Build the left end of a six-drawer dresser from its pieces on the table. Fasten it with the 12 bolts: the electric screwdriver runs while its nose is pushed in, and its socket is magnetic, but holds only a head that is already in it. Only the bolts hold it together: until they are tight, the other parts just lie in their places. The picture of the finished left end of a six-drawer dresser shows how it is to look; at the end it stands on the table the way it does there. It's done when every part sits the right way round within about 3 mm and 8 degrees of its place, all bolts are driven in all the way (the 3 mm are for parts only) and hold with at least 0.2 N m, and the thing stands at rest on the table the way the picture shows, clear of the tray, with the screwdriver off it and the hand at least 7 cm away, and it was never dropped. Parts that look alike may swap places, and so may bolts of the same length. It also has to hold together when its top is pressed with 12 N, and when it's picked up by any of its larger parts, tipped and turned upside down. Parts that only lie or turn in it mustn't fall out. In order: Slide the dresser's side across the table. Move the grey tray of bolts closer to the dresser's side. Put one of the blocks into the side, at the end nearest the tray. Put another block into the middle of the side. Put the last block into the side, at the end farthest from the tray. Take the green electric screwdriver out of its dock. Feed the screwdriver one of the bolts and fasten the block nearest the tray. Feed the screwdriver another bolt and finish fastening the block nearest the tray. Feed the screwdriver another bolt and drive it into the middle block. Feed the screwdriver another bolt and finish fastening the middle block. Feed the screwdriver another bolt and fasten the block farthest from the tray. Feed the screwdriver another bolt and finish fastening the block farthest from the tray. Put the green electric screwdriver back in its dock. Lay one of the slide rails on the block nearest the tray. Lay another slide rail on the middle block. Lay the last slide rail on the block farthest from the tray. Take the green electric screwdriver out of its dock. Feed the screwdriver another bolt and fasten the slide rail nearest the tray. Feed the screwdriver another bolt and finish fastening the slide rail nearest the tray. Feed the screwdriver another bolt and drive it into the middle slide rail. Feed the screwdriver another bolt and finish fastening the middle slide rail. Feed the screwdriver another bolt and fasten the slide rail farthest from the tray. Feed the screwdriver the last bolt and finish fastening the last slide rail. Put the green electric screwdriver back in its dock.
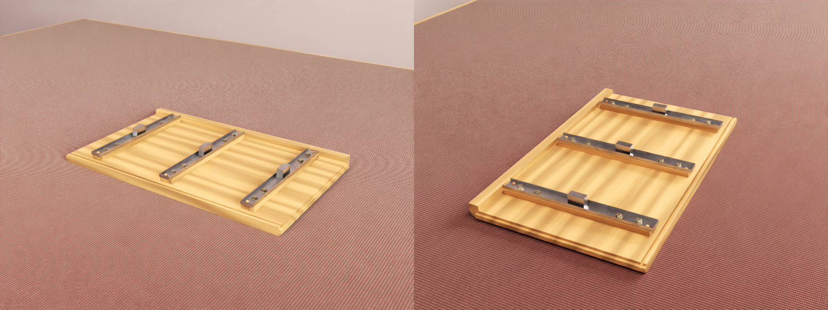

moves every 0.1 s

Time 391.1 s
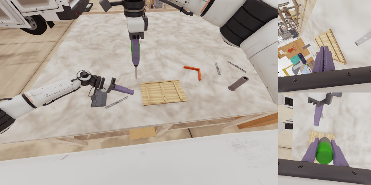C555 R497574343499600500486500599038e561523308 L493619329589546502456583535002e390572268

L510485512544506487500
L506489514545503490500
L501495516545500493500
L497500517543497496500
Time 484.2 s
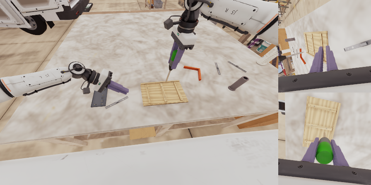C555 R549590354498600500486500599038e599530298 L482618328575567499434573481009e385552272

R533508508 L468514500471473518500
R533509507 L465514501473470519500e504469508
R533510507 L463514503476467519500
R529509506 L461514505479465519500
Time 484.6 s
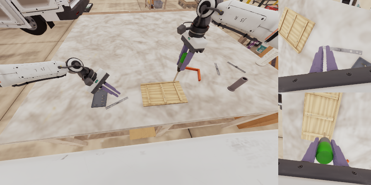C555 R563596357498600500486499599038e605533295 L466627330554584498441536428009e386541275

R522509504 L460516506481464519500
R514506503 L461514507485465517500
R506505501 L466511505489469515500
R502503500 L473508504492476512500
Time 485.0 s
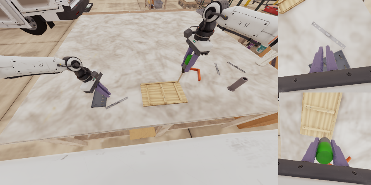C555 R570600358498600500486499599038e608535293 L449633333532595499482505402009e389532278

R501502500 L482506503495485508500e503499502
R500501500 L491504501498492504500
L496502500500496502500
hold
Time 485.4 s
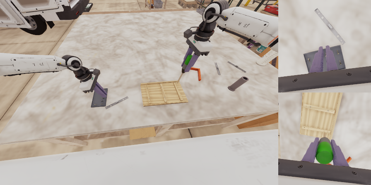C555 R571600358498600500486500599038e608535293 L443634334524597499498500400009e390531278

hold
hold
hold
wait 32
R499502499
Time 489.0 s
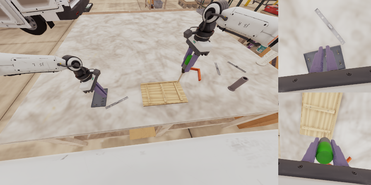C555 R570600358498600500486499599038e608535293 L443634333524597499498500400009e390531278

R499506499
R499510499
R499511498500501501500
R499508498
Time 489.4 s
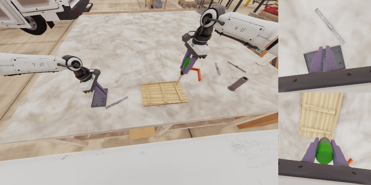C555 R570605358497600500486499599038e608537293 L443634333524597499498500400009e390531278

R500505499
R500503500
R500502500
R500502500
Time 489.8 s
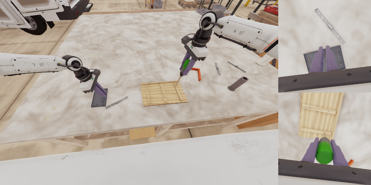C555 R570606358497600500487499599038e608537293 L443634334524597499498500400009e390531279

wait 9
R500500500
hold
R501500501
hold
hold
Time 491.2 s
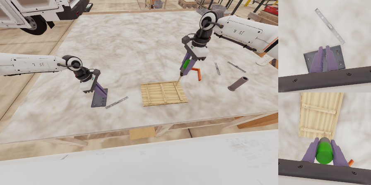C555 R570607358497600500487500599038e608537293 L443634334524597499498500400009e390531278

R500500500
hold
R500499500
hold
R499499500
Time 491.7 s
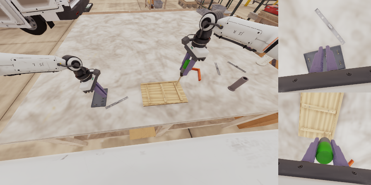C555 R570607358497600500487500599038e608538293 L443634334524597499498500400009e390531278

hold
hold
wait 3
R500501499
R500504499
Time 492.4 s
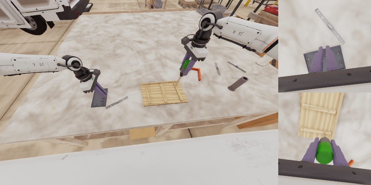C555 R570607358497600500487499599038e608538293 L443634334524597499498500400009e390531278

R500506499
R500505499
R500506499
R500505499
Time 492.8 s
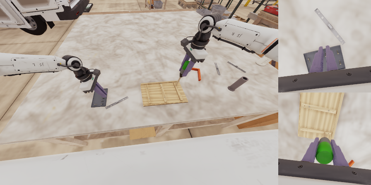C555 R570609358498600501487499599038e609538293 L443634334524597499498500400009e390531279

hold
R501504499
hold
R500504499500500500500
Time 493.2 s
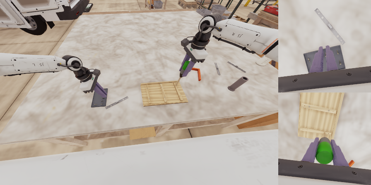C555 R570609358497600501487499599038e609538293 L443634334524597499498500400009e390531279

hold
hold
hold
hold
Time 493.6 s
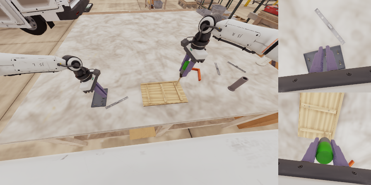C555 R570609358497600501487499599038e609538292 L443634334524597499498500400009e390531279

hold
Re500510500
hold
hold
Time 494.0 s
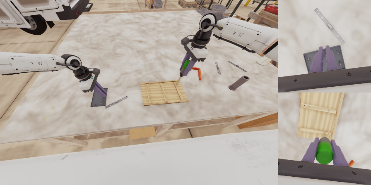C555 R570607358498600501486499599038e609539292 L443632333524597499498500400009e390530278

hold
hold
hold
R500505500
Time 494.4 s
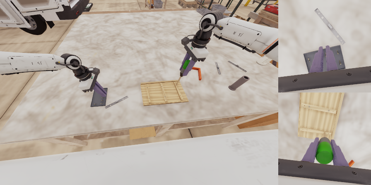C555 R570607358498600501487499599038e609539292 L443632334524597499498500400009e390530278

hold
hold
hold
hold
